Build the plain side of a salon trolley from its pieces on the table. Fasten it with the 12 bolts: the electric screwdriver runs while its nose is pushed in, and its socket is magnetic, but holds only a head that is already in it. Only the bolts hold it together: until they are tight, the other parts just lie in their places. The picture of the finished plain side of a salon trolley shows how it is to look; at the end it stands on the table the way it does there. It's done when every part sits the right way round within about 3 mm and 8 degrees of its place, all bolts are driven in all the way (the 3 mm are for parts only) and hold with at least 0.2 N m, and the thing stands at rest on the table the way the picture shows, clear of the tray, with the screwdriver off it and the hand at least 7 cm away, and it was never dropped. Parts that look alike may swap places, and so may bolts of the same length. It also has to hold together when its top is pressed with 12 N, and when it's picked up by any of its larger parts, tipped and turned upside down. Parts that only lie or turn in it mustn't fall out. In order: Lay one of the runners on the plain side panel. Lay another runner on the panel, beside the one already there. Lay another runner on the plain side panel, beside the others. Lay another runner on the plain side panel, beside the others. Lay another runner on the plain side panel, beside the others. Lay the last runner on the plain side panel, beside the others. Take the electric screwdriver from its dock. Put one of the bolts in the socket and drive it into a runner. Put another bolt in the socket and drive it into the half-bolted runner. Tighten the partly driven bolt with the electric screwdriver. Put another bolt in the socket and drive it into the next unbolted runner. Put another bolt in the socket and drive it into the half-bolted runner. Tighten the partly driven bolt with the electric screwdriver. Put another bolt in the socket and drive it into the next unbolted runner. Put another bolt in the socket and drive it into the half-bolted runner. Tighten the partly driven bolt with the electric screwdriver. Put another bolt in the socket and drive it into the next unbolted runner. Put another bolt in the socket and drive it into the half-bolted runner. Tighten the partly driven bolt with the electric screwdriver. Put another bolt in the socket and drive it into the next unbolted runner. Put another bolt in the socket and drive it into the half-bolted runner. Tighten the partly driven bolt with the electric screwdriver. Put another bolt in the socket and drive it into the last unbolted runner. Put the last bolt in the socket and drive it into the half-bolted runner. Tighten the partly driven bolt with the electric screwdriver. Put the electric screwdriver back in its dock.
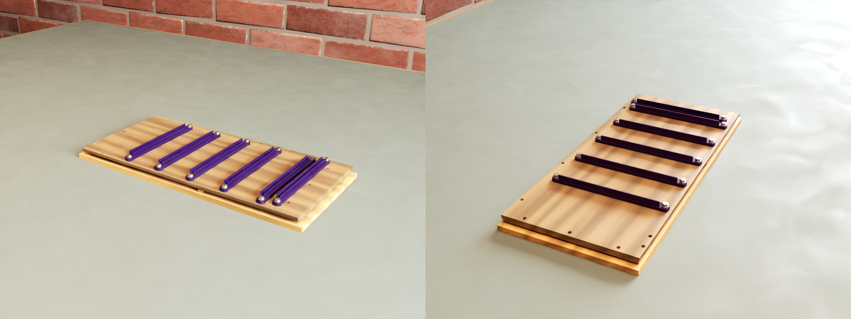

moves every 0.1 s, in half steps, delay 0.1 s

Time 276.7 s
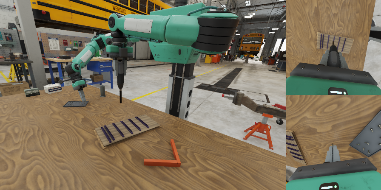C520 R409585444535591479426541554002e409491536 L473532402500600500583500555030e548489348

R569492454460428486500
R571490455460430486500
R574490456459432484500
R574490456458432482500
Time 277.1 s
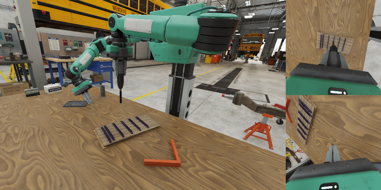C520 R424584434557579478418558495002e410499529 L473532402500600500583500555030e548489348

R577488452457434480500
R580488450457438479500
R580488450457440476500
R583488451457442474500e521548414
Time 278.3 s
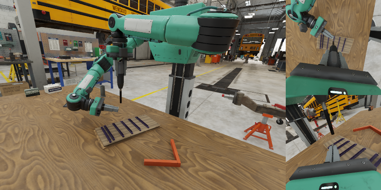C520 R471578403598518513512505401002e431530481 L473532402500600500583500555030e548489348

R513496496491496495500
hold
R501498502
hold
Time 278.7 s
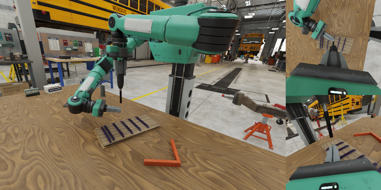C520 R473577402598517514514500401002e432531480 L473532402500600500583500555030e548489348

hold
hold
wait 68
L501502502
L499514503
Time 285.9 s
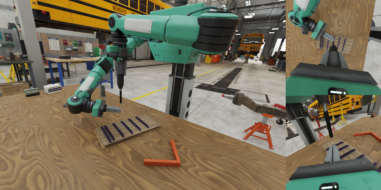C520 R473577402598517514514501401002e432531480 L473532402500600500583500555030e548489348

L500520504
L502520504
L503514501
L503508501
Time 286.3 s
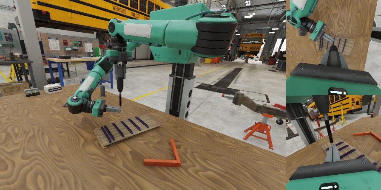C520 R473578402598517514514501401002e432531480 L473537403500600500583500555030e548491349

L503504501
L502500499
hold
L504498498
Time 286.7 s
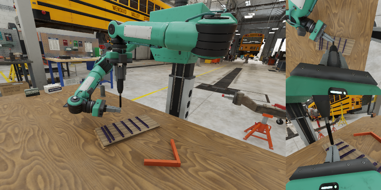C520 R473578402598517514514501401002e432531480 L472538403500600500583500555030e548492349

L507498501498496501500
L508498503498488501500
L504498505500480500500
L500496504499472498500
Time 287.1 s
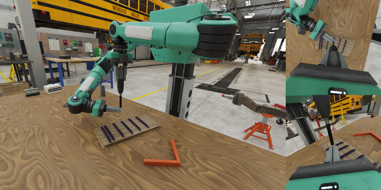C520 R473577403598517514514501401002e432531480 L473538403499600500578501562030e548492349

L499496503499466498500
L498496501502462499500
L499496498503460501500
L503496496501458502500e504516503
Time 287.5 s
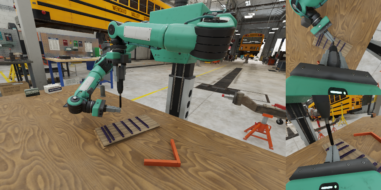C520 R473578403598517514514500401001e432531480 L472538403500600500558500582030e548494350

L504496498501462502500
L504496500498470501500
L504496503498492501500
L504496503500526500500
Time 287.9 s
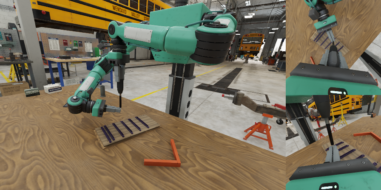C520 R473577402598517514514501401002e432531480 L472538403500600500539500592030e548496350

L503496501500552500500
L504496503500564500500
L504496503500568500500
L504496503500568500500
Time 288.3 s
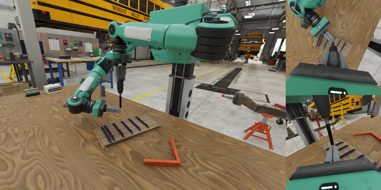C520 R473578402598517514514501401001e432531480 L473538403500600499576501565030e548493349

L503496501500568500500
L503496501500568500500
L503496501500566500500
L505496502500562500500
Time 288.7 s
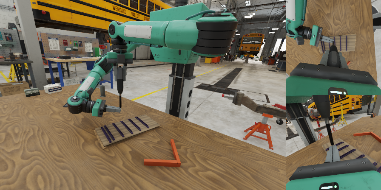C520 R473578402598517514514501401001e432531480 L473538403500600499597500524030e548490348

L505496502500544500500
L503496501502514499500
L503496501502488499500
L503496501500474500500
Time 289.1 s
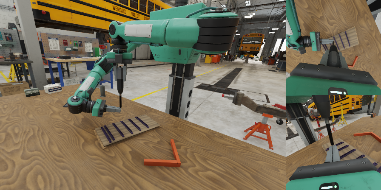C520 R473577403598517514514500401001e432531480 L473538403500600500600500504030e548489348

L504496503500474500500
hold
hold
hold
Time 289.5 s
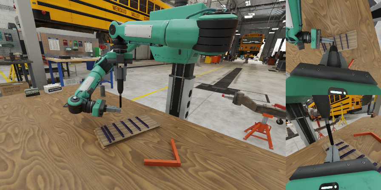C520 R473577403598517514514501401001e432531480 L473538403499600499599501515030e548489348

hold
hold
hold
hold
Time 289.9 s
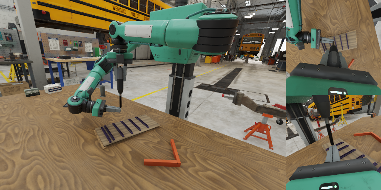C520 R473577403598517514514501401001e432531480 L473538403499600499599501515030e548489348

hold
hold
hold
hold
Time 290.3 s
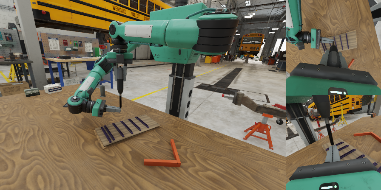C520 R473577403598517514514500401002e432531480 L473538403499600499599501515030e548489348

hold
L503496501502496499500
L503496501502482499500
L503494501502466499500
L503494501500454500500
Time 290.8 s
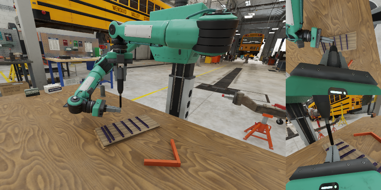C520 R473577403598517514514500401002e432531480 L473538403500600500596501529030e548490348

L503496501500448500500e498516505
L503496501502446499500
L503496501502446499500
L503496501500446500500
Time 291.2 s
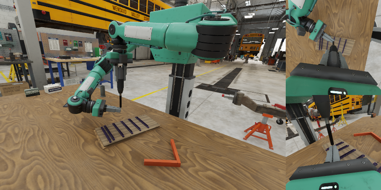C520 R473577403598517514514501401001e432531480 L473538403500600500580500560030e548492349

L503496501500448500500
L502496499500448500500
L503496501500450500500
L503496501500458500500
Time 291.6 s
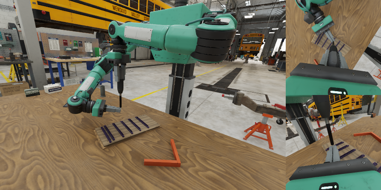C520 R473577402598517514514501401001e432531480 L473538403500600500546500589030e548495350

L503496501500470500500
L504496500500490500500
L504496500500510500500
L503496501500520500500
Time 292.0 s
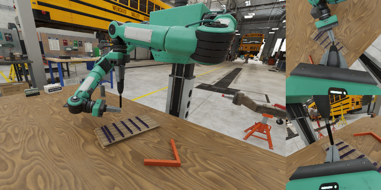C520 R473577402598517514514501401001e432531480 L473538403499600500535500594030e548496350

L503498501499524498500
L503498501500516500500
hold
hold
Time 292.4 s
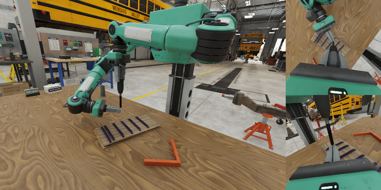C520 R473578402598517514514501401002e432531480 L473538403500600500547500588030e548495349

hold
hold
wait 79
R503498501500500500515
R503498501500500500514
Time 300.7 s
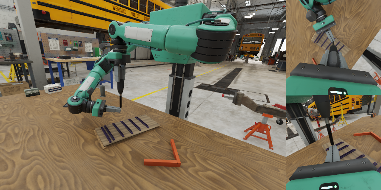C520 R473578402598517514514501401005e432531480 L473538403500600500547500588030e548495349

hold
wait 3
R496496500
R479492499
R471496494499500507500 L508498498500502500500
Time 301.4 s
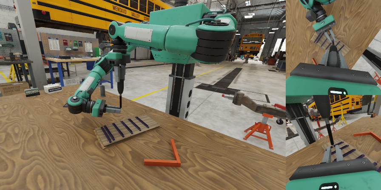C520 R472577402598517514514501401016e432531480 L473538403500600500547500588030e548495349

R477512489496500524500 L525506492500510500500
R493526486494500538500 L547516486500518500500
R513536485492500548500 L573526481500526500500
R526540485491500551495e481474502 L589530477500532500500
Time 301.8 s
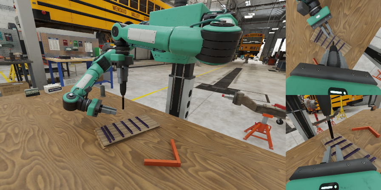C520 R467580400594532513514500401016e429527479 L478541401500600500554500584030e553496347

R530540488491502551500 L593532477500532500500
R526538490493502546497 L590532479500532500500
R515538495495500531500 L586532481499532498500
R507534497497500517500 L575528484499528498500
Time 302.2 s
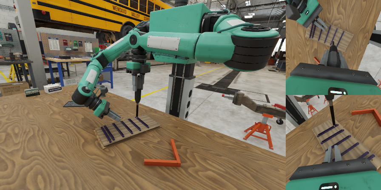C520 R473590397576565510513500401009e425522479 L497548396499600500573501569030e571498340

R503528501 L555520489500520500500
R501518502 L531508496500512500500
L513502500
hold
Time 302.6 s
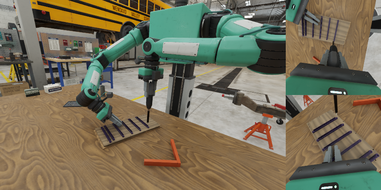C520 R474595397571570509513500401009e427523478 L510553393499600500583501556030e584499337

hold
hold
hold
hold
L501496502500502500500
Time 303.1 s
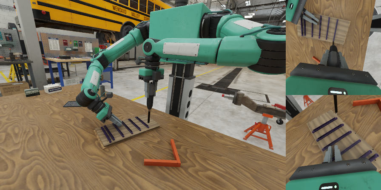C520 R474595396571570509513500401009e427523478 L510554393500600500583501556030e584499337

hold
hold
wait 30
L501500502
L500502500
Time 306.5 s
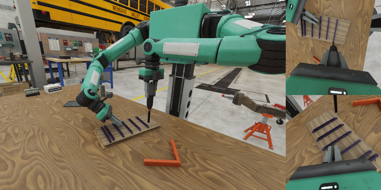C520 R474595396571570509513500401009e427523478 L510554393500600500583500555030e584499337

L501504502
L501504502
L501504502
L501504502
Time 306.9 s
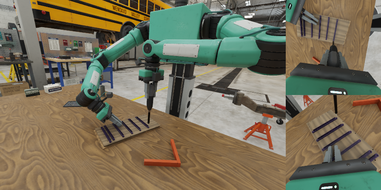C520 R474595396571570509513500401009e427523478 L510555393500600500583500555030e584500338

L501506502
L501506502
L501504502
L501502502
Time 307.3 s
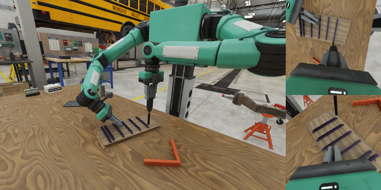C520 R474595396571570509513500401009e427523478 L510557393500600500583500555030e584501338

L501502502
L500502500
L500502500
L498500501
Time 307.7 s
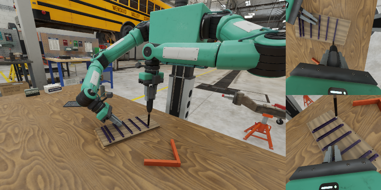C520 R474595396571570509513500401009e427523478 L510558393500600500583500555030e584501338

hold
L498500501
hold
L501500502
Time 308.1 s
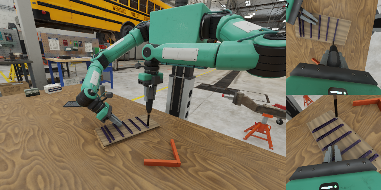C520 R474595396571570509513500401009e427523478 L509559393500600500583500555030e584502338

L501500502
L501500502
L502500504
L502500504
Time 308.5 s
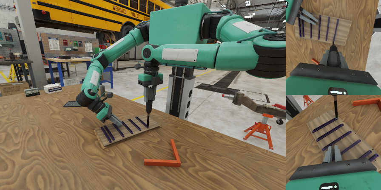C520 R474595396571570509513500401009e427523478 L509559393500600500583501555030e584502338

hold
R501498502 L501496502
hold
hold
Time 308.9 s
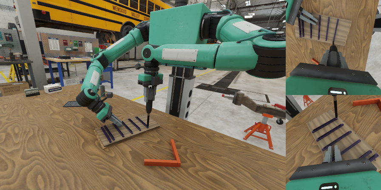C520 R474595396571570509513500401009e427523478 L509559393500600500583500555030e584502338

hold
hold
hold
hold
hold
L503498501
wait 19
L503498501
L504500503
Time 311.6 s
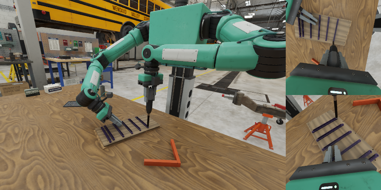C520 R474595396571570509513500401009e427523478 L509559393500600500583500555030e584502338

hold
L504500503
L504500503
hold
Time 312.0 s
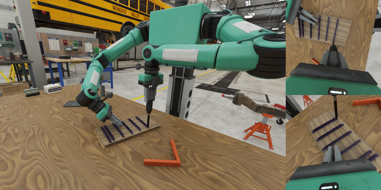C520 R474595396571570509513500401009e427523478 L509560393499600499583501555030e584502338

L504500505
hold
L501500502
L500502500
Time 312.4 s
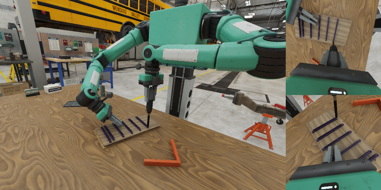C520 R474595396571570509513500401009e427523478 L510560394499600499583502555030e584502338

L500502500
L502500499
hold
hold
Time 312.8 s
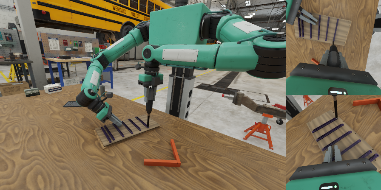C520 R474595396571570509513500401009e427523478 L509560393499600500583501555030e585502338

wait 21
L500500500
hold
L502498499
hold
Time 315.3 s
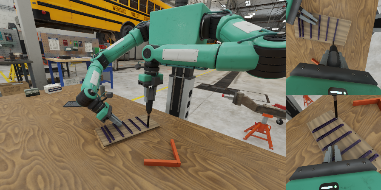C520 R474595396571570509513500401009e427523478 L509560393500600500583500555030e584502338

L501500497
hold
L501500497
hold
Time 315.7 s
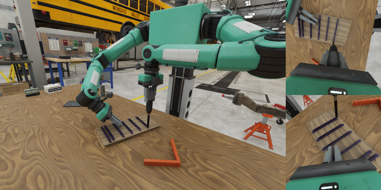C520 R474595396571570509513500401009e427523478 L509560393500600501583500555030e585502338

L502500499
L502500504
hold
L502502504
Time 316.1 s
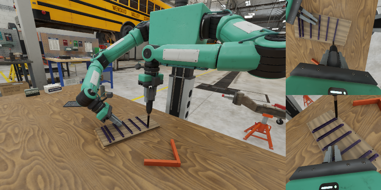C520 R474595396571570509513500401009e427523478 L509560393499600500583500555030e584502338

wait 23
L503500501
L503498501
L502498499
hold
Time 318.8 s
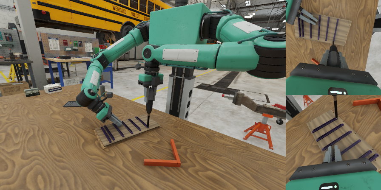C520 R474595396571570509513500401009e427523478 L509560393499600500583500555030e585502338

L502500499
L504500498
L503500496
hold
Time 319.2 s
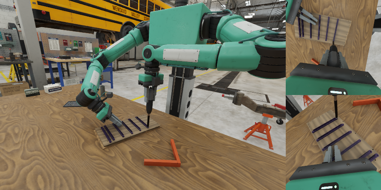C520 R474595396571570509513500401009e427523478 L509560393499600501583500555030e585502338

L501500502
L500500504
L500500504
L502502504
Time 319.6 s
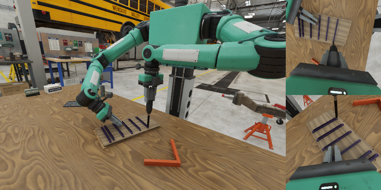C520 R474595396571570509513500401009e427523478 L509560393500600500583500555030e584502338

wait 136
R501500502
R501504502 L503502501
R501506502 L503504501
L501508502
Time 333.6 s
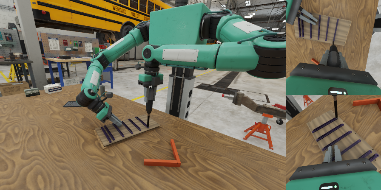C520 R474595396571570509513500401009e427523478 L509560393499600500583501555030e584502338

L501510502
L501508502
hold
L503506501
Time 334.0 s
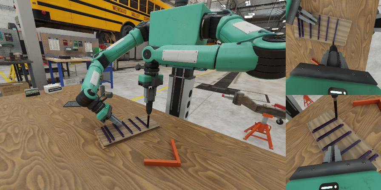C520 R474595396571570509513500401009e427523478 L509560393500600499583501555030e584503339

hold
hold
L503506501
hold
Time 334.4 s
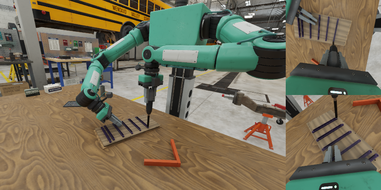C520 R474595396571570509513500401009e427523478 L509561393499600500583501555030e584503339

hold
hold
L502506499
hold
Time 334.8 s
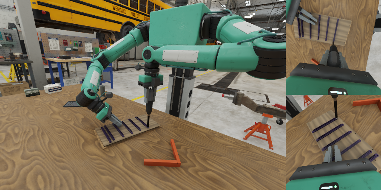C520 R474595396571570509513500401009e427523478 L509561393499600500583501555030e585503339

hold
L503508501
hold
hold
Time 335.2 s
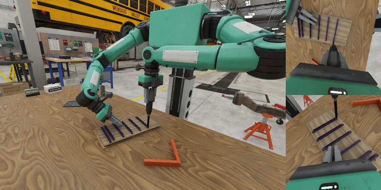C520 R474595396571570509513500401009e427523478 L509561393499600500583501555030e585503339

hold
hold
hold
hold
